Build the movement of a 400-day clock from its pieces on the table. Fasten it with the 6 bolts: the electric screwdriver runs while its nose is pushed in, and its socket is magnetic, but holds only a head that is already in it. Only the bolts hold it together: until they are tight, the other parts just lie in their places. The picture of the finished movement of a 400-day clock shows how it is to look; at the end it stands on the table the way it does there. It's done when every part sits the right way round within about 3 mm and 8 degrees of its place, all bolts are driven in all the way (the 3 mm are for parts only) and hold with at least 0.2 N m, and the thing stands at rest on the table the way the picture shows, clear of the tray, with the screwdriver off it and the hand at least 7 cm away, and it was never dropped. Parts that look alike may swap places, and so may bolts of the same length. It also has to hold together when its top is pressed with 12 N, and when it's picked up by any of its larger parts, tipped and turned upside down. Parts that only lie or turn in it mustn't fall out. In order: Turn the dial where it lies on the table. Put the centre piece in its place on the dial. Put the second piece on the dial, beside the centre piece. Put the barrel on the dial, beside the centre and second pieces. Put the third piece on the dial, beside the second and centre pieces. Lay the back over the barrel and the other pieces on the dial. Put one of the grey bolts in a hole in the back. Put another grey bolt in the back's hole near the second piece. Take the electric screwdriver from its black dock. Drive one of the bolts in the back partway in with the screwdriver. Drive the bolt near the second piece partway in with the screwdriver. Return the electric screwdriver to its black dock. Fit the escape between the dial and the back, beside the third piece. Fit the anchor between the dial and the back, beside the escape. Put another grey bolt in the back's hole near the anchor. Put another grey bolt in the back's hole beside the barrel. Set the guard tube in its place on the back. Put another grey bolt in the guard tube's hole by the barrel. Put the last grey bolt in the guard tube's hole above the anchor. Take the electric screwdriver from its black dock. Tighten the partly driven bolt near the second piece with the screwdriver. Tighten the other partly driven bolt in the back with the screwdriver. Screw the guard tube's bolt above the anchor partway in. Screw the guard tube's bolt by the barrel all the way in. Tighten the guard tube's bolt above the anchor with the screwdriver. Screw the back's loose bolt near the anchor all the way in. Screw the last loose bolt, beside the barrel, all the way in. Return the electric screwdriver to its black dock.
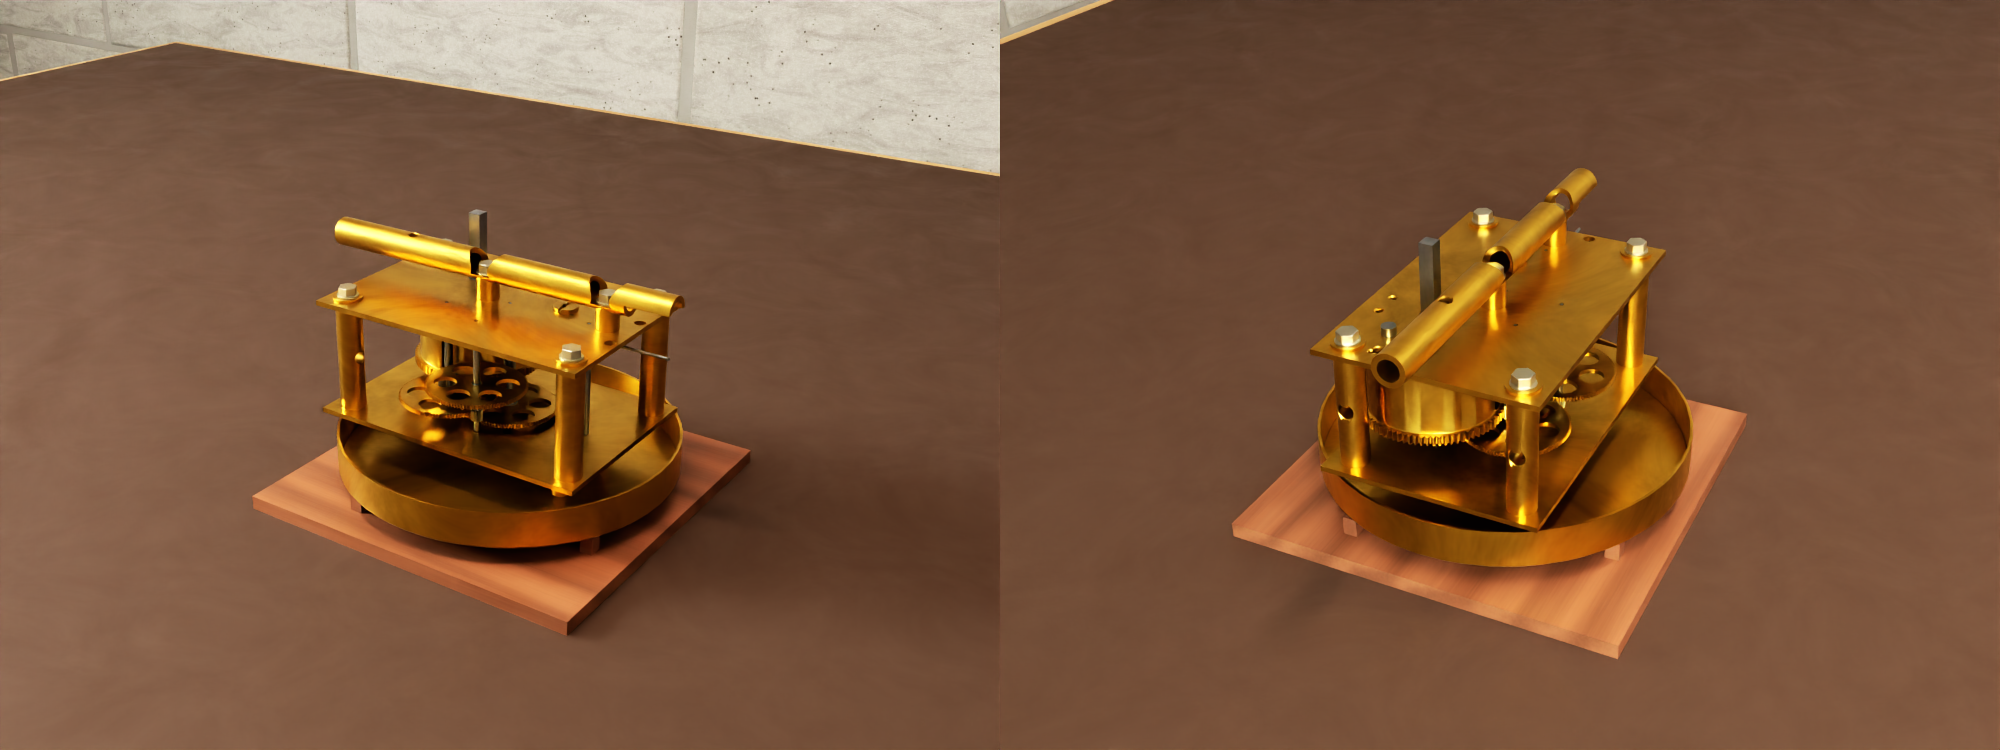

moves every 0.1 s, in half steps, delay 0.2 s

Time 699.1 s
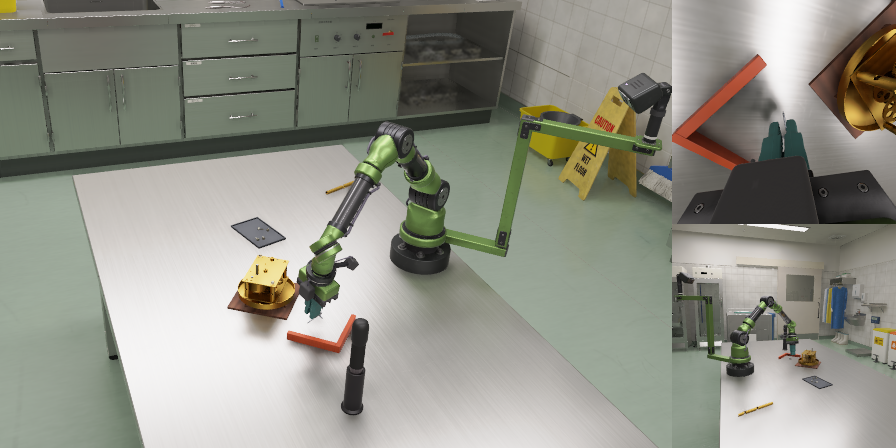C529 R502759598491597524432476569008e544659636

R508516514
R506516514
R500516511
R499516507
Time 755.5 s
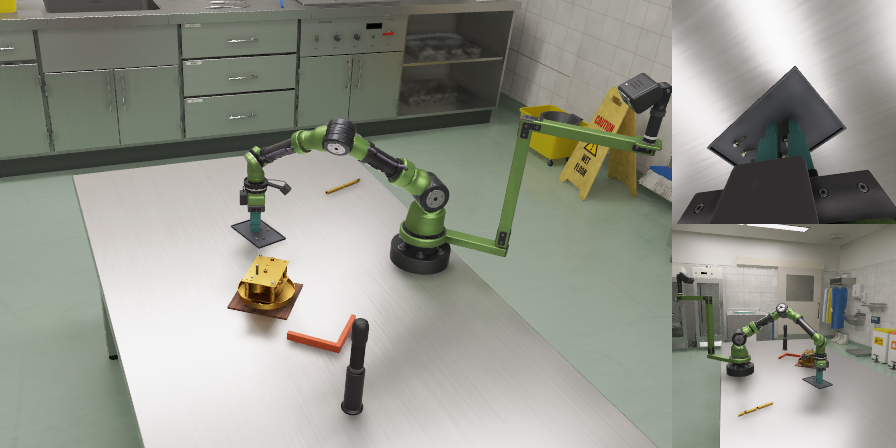C529 R458766706500600500486500599014e513672667

hold
R500502500
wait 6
Re506484525
hold
R500502500
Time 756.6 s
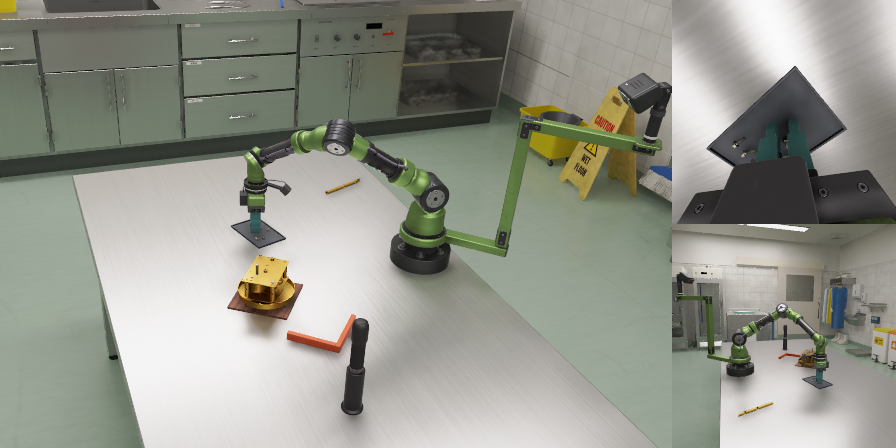C529 R458767706500600500486500599014e513672667

hold
R500504500
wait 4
R500502500
hold
hold
hold
Re503492514
hold
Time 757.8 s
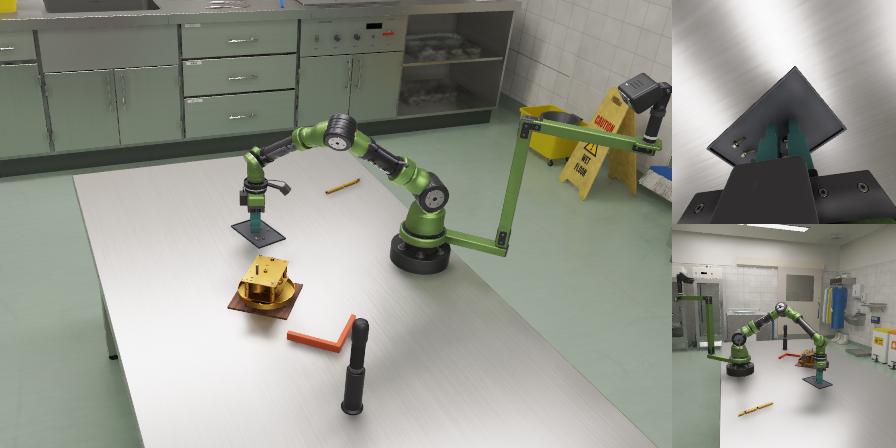C529 R458767706500600500486500599014e514670670

R500502500500500500497
hold
hold
hold
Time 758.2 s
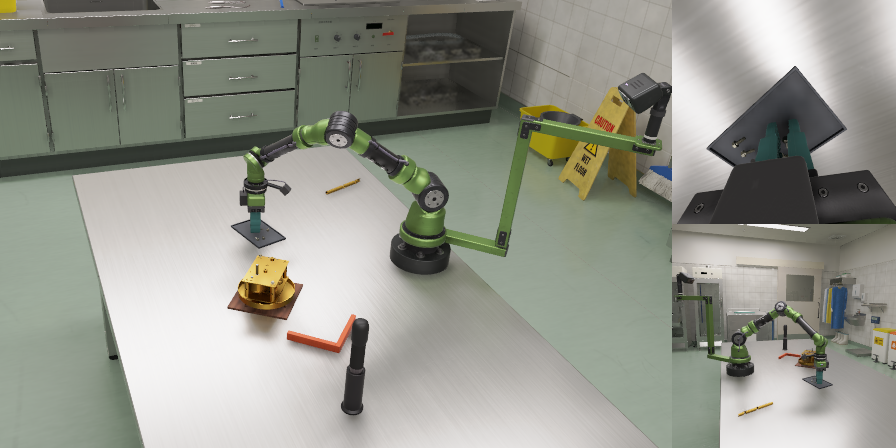C529 R458767706500600500486500599013e514669672

R500502503500500500497
hold
hold
hold
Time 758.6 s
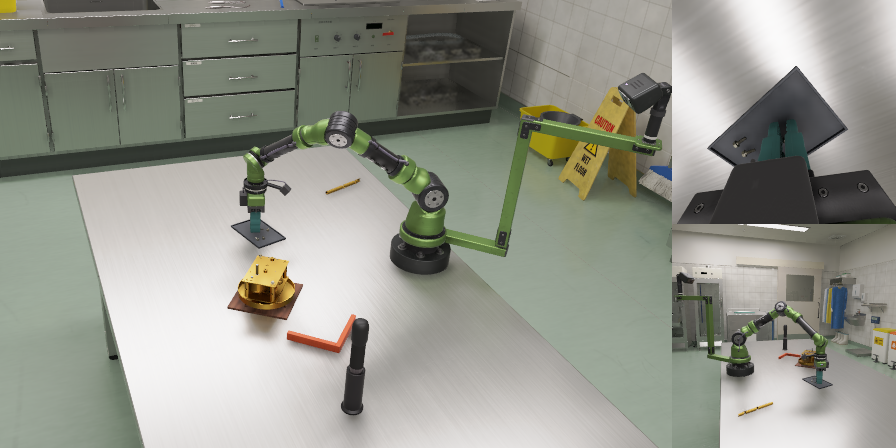C529 R458767706500600500486500599009e514669672

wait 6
R500498500
R500492500e501500490
R500480500
R500470500e509492489
R499470501
R499478501
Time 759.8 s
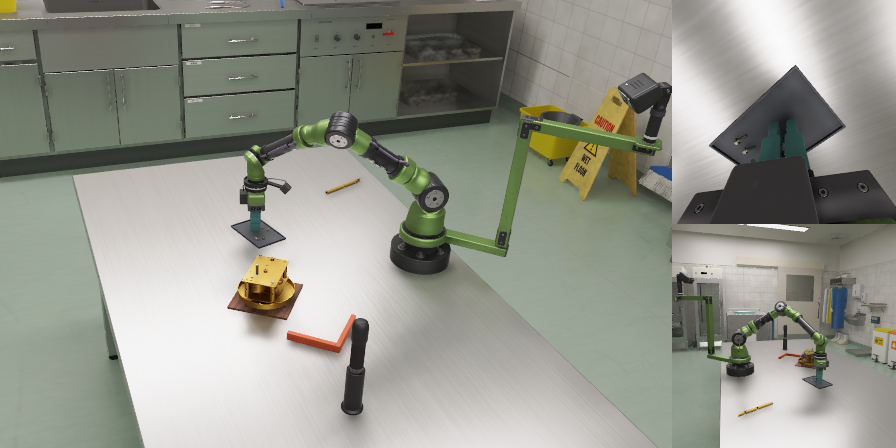C529 R458765706500600500486500599009e515669671

R500488500
R500496500
hold
hold
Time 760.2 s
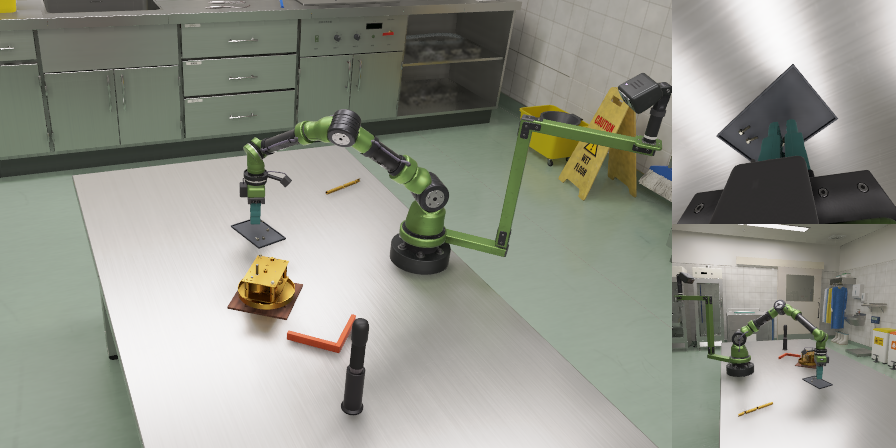C529 R458760706500600500486500599009e516667670

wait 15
R501498493500500503500
R506498480501500507500
R506496460500500514500
R503492438500500523500
